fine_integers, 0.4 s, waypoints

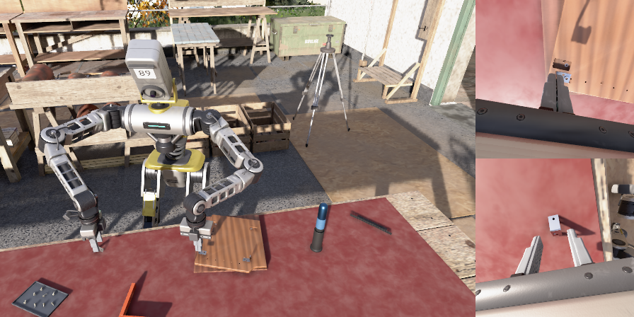R 500 -143 42, 0 0 -100, -97 -23 0, 40. L 487 249 63, -1 0 -100, 6 100 0, 0. Base. Camera 1341 496 1005, -84 -10 -53, -12 99 0
50038,-14265,4242,-24613,19498,-71,4014,48743,24868,6345,-975,-31282,-38,0,0,0,0

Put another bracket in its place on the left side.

50030,-14249,4265,-24616,19487,-63,4014,48587,24866,6131,-928,-31035,-53,0,2,-4,-3
